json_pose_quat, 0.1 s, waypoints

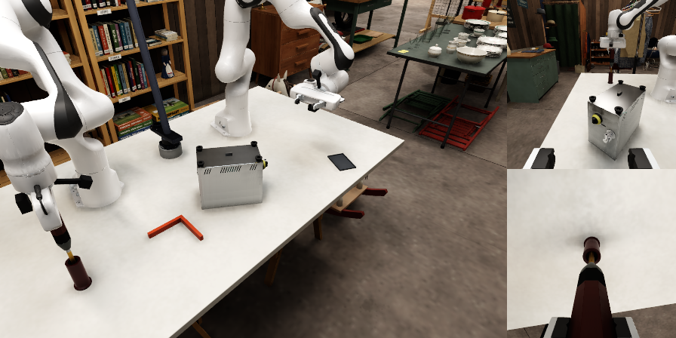R 399 -578 266, 0 1 -100, 98 -21 0, 34. L 491 312 300, 8 -99 -6, -100 -8 -1, 60. Camera 1175 -675 847, -57 58 -58, 72 70 0
{"right": {"position": [0.399, -0.578, 0.266], "rotation": [0.004, -0.779, -0.627, -0.001], "gripper": 0.034}, "left": {"position": [0.491, 0.312, 0.300], "rotation": [0.463, 0.534, -0.493, 0.507], "gripper": 0.060}}

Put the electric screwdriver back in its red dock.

{"right": {"position": [0.400, -0.578, 0.253], "rotation": [0.003, -0.779, -0.627, -0.001], "gripper": 0.024}, "left": {"rotation": [0.465, 0.536, -0.492, 0.505]}}
